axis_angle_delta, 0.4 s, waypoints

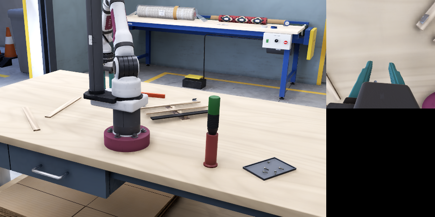R 255 255 100, 1 -2 -100, -15 -99 2, 36. Camera -1171 -719 600, 85 42 -32, 44 -90 2

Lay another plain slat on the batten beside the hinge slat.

position: -8.7 12.7 -1.9; rotation: 0.05 0.04 1.00 13.9
